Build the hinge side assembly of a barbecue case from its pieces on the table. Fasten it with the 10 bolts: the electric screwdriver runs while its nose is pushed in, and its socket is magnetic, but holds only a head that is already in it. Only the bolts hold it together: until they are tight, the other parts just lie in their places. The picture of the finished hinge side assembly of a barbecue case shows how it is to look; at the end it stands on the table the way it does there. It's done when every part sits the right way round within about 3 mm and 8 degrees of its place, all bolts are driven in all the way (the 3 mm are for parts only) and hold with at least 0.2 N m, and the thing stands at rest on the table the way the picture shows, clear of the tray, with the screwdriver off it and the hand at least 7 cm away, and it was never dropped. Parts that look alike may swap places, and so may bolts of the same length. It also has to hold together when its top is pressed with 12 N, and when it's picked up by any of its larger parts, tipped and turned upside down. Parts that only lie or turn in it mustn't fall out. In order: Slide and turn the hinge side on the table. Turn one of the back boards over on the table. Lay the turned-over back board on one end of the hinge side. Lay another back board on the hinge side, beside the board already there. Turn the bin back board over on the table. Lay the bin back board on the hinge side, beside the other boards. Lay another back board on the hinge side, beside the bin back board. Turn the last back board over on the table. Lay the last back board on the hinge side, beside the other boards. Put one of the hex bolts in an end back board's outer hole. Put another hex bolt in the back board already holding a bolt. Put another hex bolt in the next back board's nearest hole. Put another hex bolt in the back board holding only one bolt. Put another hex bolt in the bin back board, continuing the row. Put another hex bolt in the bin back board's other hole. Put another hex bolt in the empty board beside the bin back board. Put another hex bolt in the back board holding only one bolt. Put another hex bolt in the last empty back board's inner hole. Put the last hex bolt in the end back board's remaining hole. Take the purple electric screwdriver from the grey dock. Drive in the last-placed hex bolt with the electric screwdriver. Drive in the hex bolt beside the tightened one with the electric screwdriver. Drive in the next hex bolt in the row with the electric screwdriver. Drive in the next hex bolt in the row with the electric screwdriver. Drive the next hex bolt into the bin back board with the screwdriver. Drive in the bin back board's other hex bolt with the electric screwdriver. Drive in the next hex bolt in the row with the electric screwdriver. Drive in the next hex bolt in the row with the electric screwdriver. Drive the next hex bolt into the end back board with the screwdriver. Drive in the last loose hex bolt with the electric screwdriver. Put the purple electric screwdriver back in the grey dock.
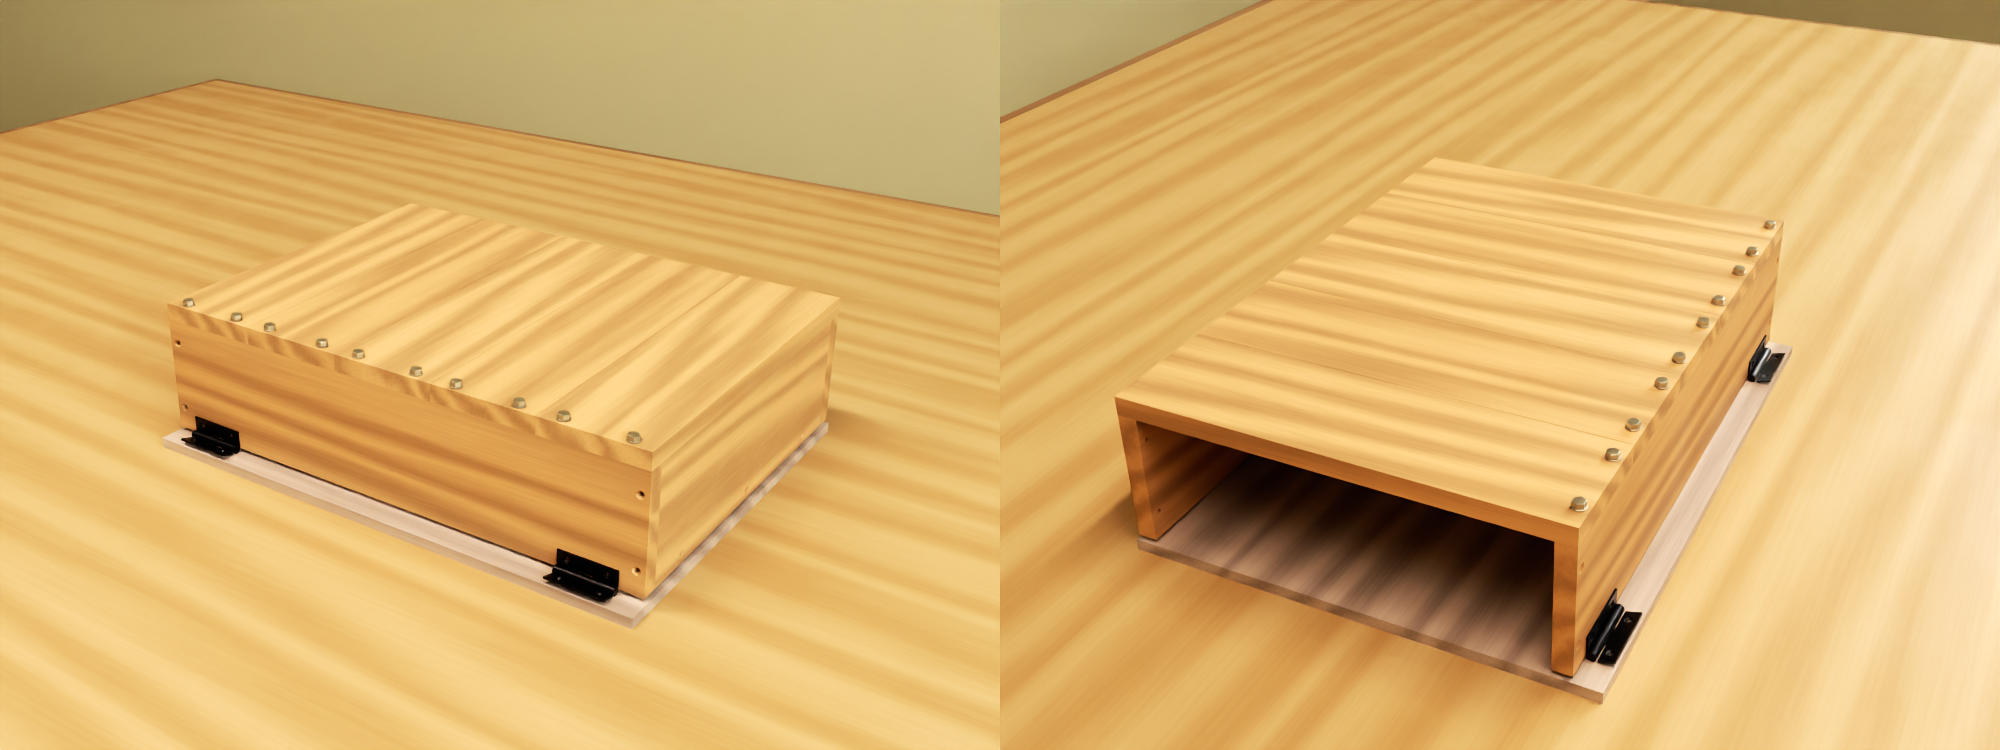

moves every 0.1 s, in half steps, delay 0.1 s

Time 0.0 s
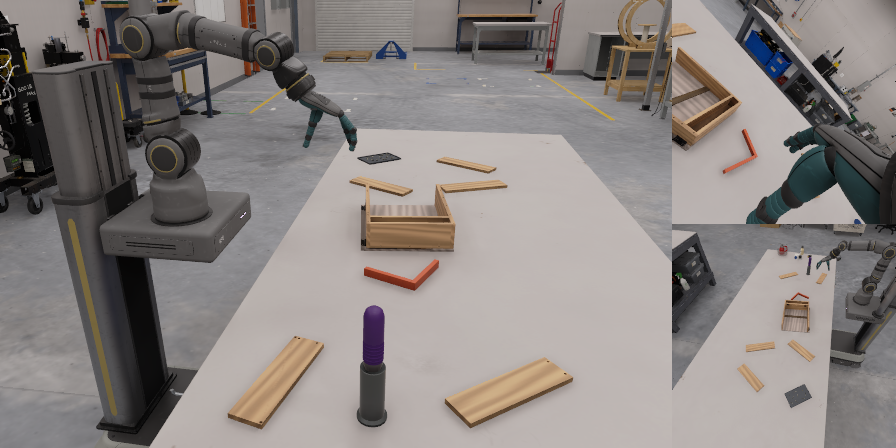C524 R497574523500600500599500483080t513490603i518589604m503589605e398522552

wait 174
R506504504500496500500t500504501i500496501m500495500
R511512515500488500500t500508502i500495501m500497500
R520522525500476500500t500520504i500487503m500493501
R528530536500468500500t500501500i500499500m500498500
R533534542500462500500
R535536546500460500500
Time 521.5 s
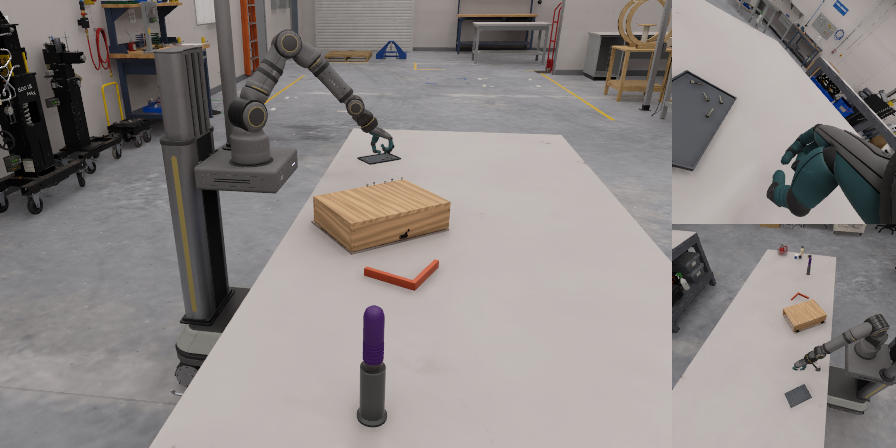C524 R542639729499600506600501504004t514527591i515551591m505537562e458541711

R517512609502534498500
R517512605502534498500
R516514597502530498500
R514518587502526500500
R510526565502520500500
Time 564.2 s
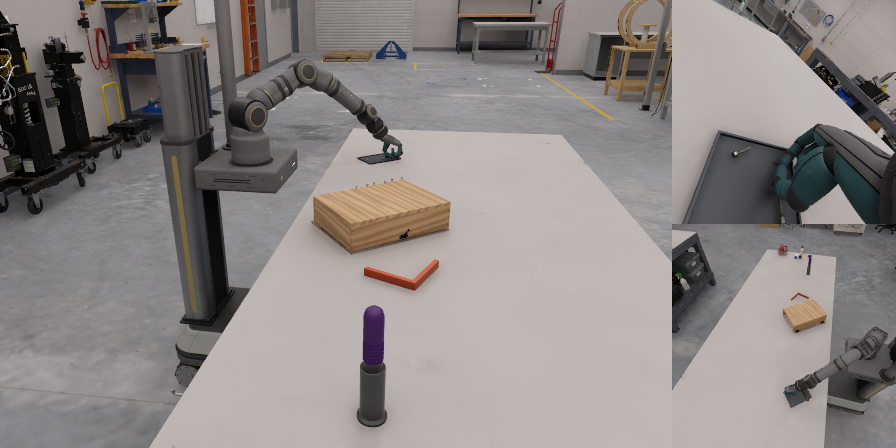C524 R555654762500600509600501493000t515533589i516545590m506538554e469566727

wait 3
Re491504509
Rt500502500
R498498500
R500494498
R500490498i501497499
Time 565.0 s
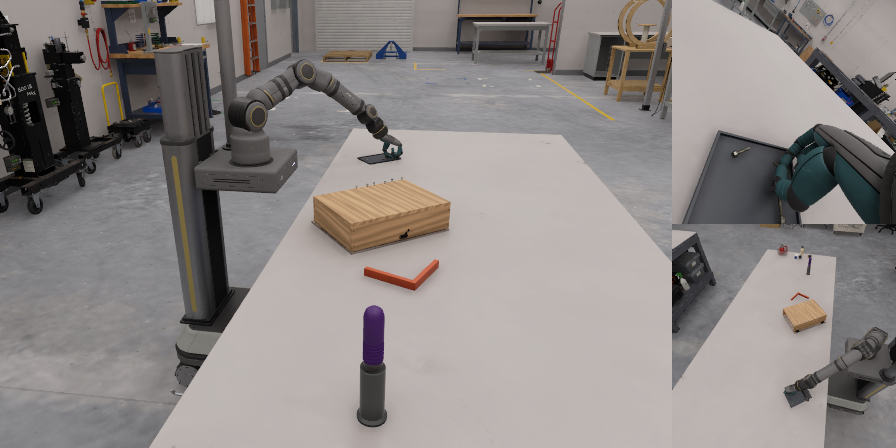C524 R555654762500600509600501493000t515534589i516545591m506538554e468566728

R500482498t500502499
R500476500t500503499
R500472500
R500478498
R500486496i500497498
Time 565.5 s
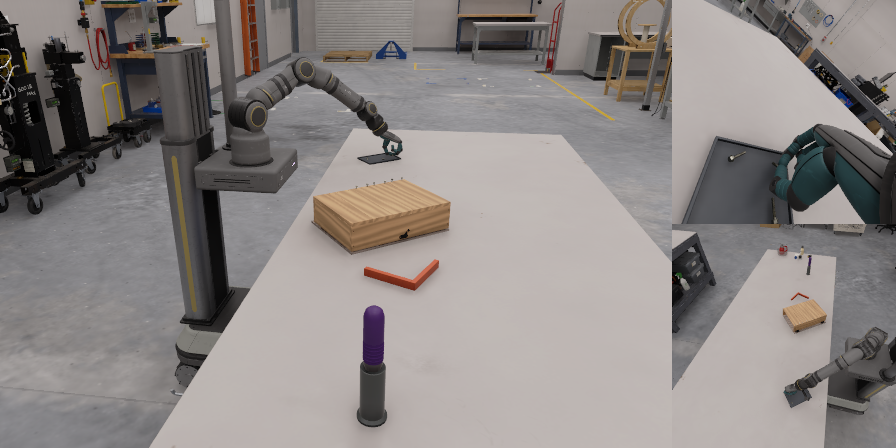C524 R555650763500600509600501493000t515534590i517544591m506538554e468564727

hold
R500498498
hold
hold
hold
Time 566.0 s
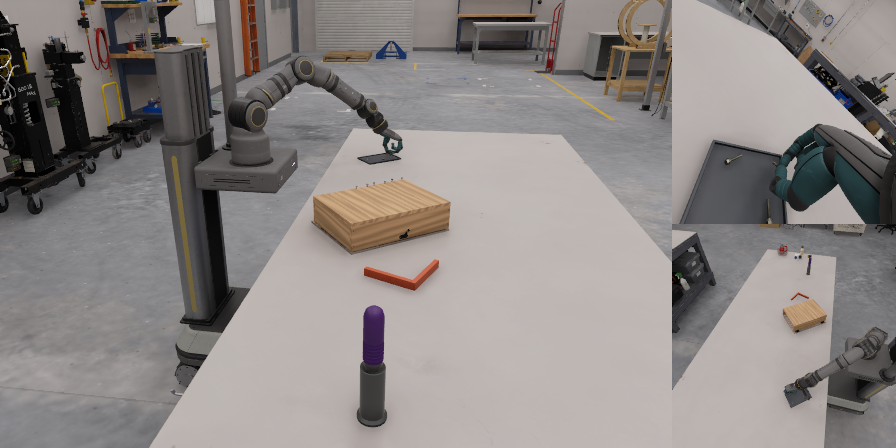C524 R555649762500600509600501493000t515534590i516544591m506538554e467563727

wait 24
R500494498
R500472498i500497499m500500501
R502448498t500502499i500498499
R502432500m500499502
R500436500
R500456500
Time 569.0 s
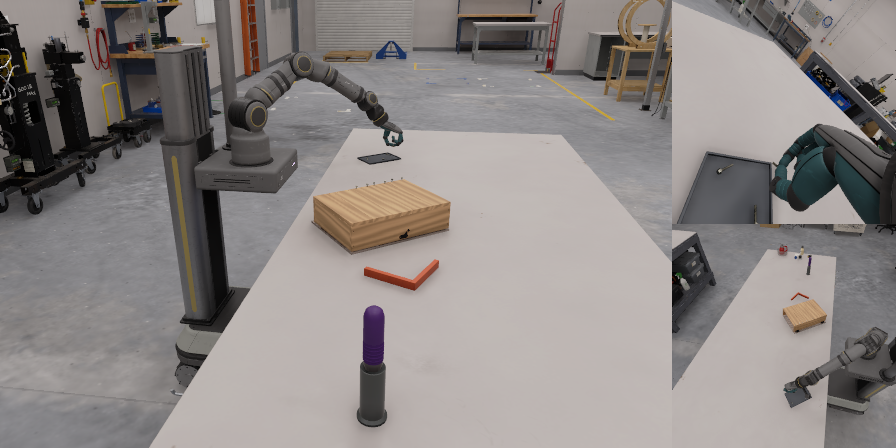C524 R555640762500600509600501493000t515534590i516544591m506537555e466559725

Rm500500501
hold
Rm500500501
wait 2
Rt500501499m499500501
B495496500
B485490500
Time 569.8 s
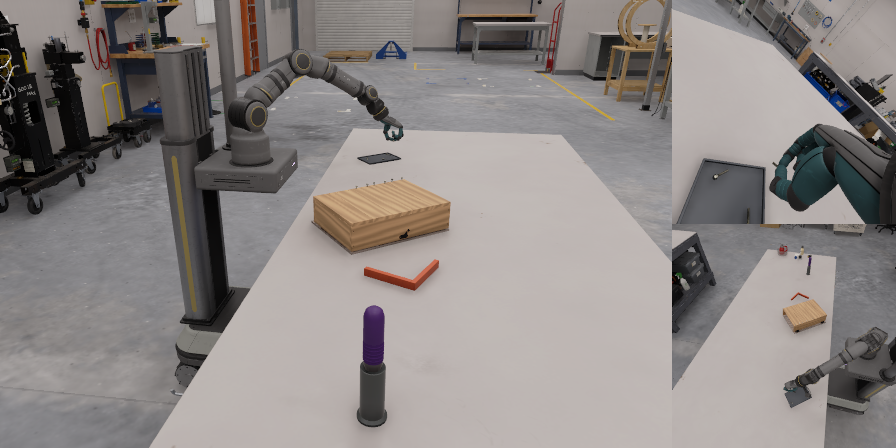C524 R555636763500600509600501493000t515534590i516544591m506537557e465556724

R496496496 B473481500
Ri500499499 B462474500
B454469500
B449466500
Rt501501500 B448464500
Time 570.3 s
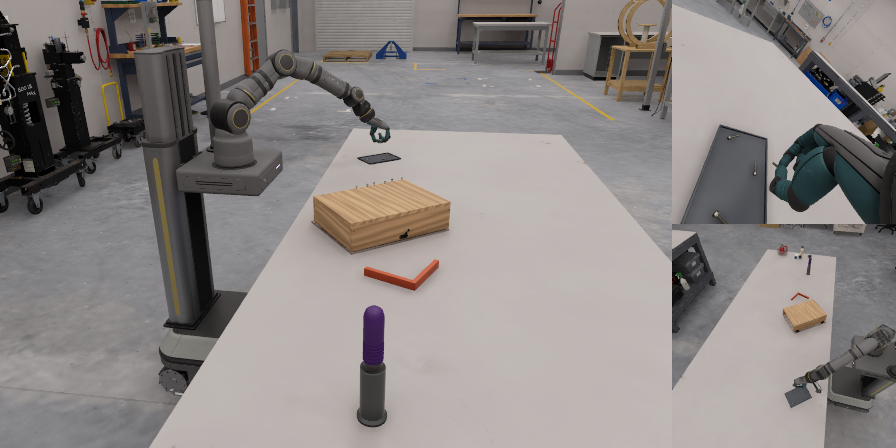C524 R539636755500600509600501493000t515533590i516544591m505537557e449556716

B449464500
B453467500
B460473500
B470480500
B481487500
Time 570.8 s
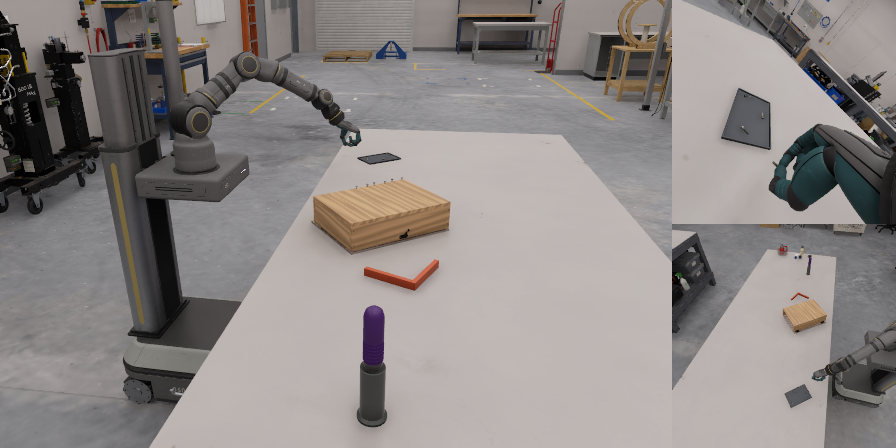C524 R511636742500600509600500493000t516533590i516544591m505537557e421556704

hold
hold
hold
hold
hold
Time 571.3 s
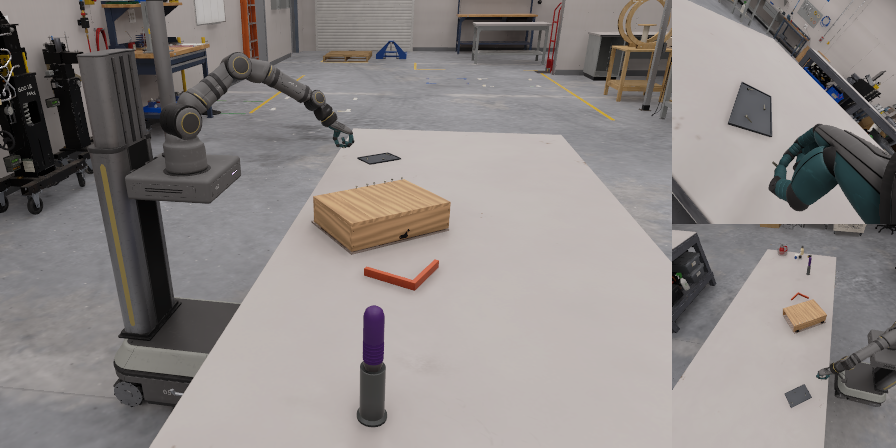C524 R506636740500600509600501493000t516533590i516544591m505537557e416556701

hold
hold
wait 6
R501498490
R502496468498496500500
R504494438494492498500
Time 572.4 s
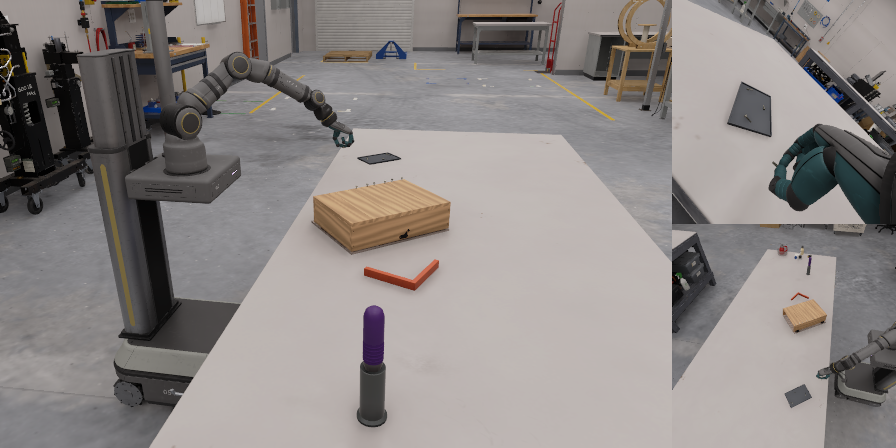C524 R506636739500600509600501493000t516533590i516544591m505537557e416556701

R504492412490486497500
R505490394490484497500t499502499
R506488384488482497500
R506490380488482497500
R506488378488482497500
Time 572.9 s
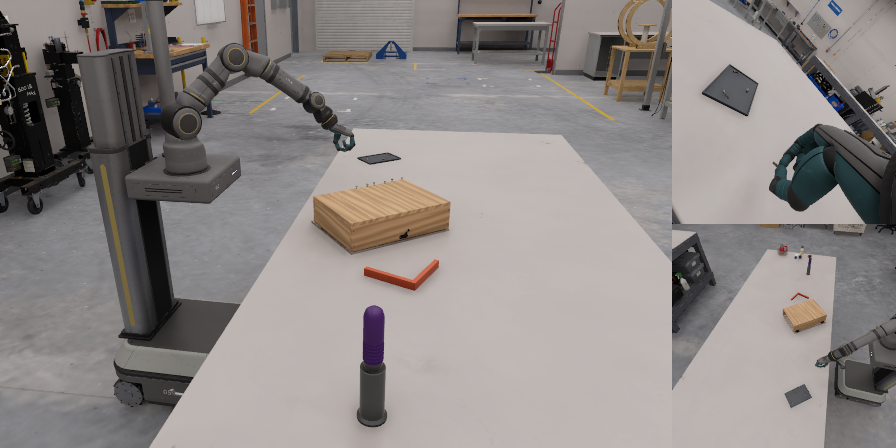C524 R507634718502600502600498505000t515533590i516545591m505537557e416548692

R506488378488482497500
R504488378488482497500
R504490380488484497500
R504490380488484497500
R504488380488482497500t501501499
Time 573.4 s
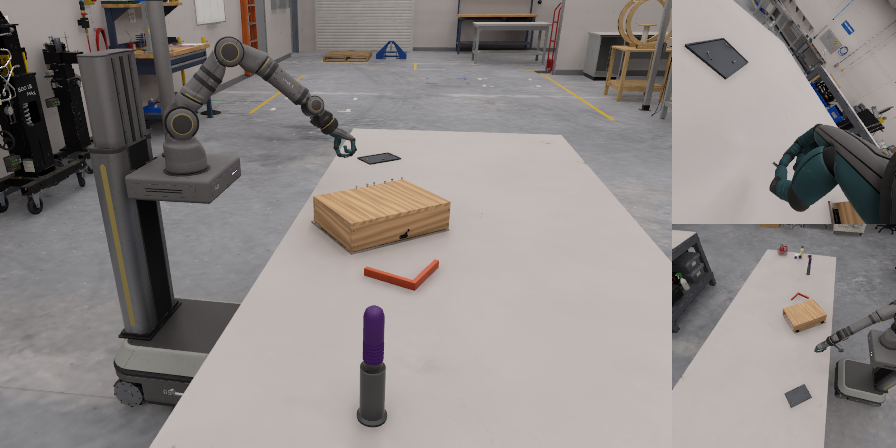C524 R508632691505600493598497519000t515534590i516545591m505537557e417541675

R504488380490482497500
R504488380490482497500
R506490378488482497500
R506490378488482497500
R506490376488484495500
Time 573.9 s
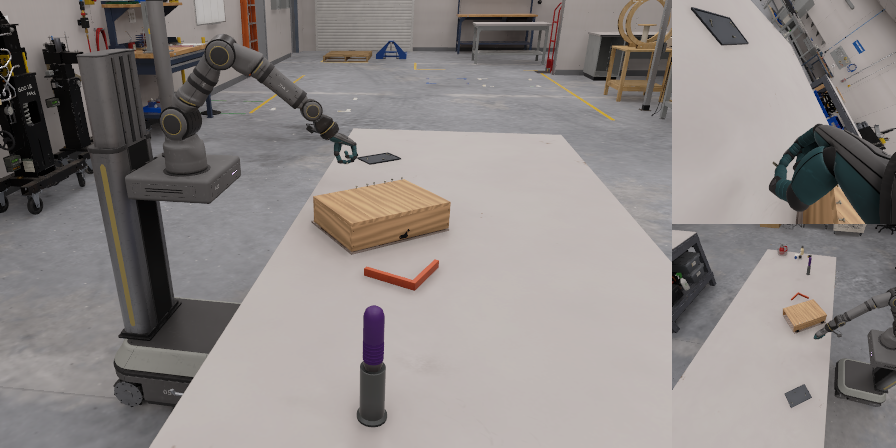C524 R508630663509598484594497533000t515533590i516545591m505537557e416540654

R506488376490484495500
R504490378490484497500i500499500
R504490378488482497500
R504490378488482497500
R504490382488482495500
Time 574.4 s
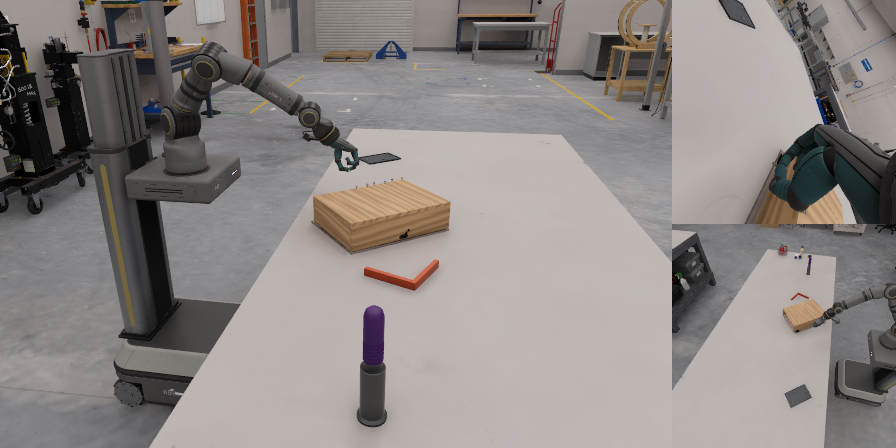C524 R509627636514596477589498546000t515533590i516545591m505537557e412544633

R503492390490484495500
R502496402490486495500
R504500414492488497500
R502506432494490498500
R503518456
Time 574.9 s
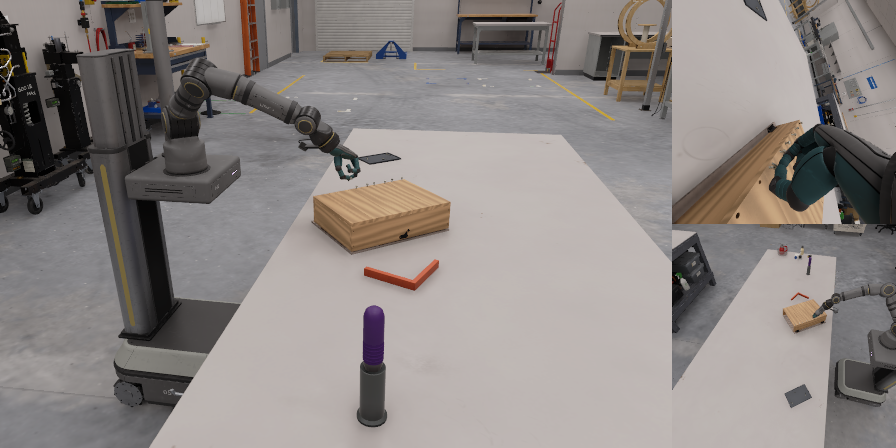C524 R510626613520594472583499556000t515533590i516545591m505537557e408554618

R501524478498498500500
R500518494
R500508500498500500500
hold
hold
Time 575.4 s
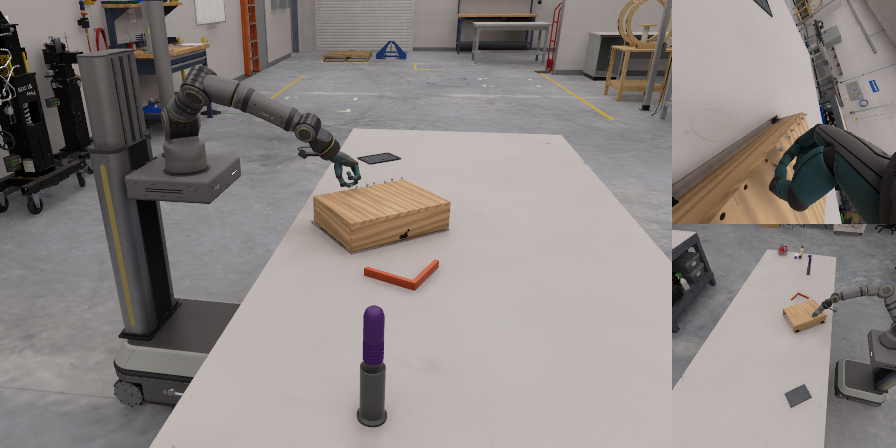C524 R510630609520593471582500557000t515533590i516545591m505537557e408558615

hold
hold
Ri500498499
hold
hold
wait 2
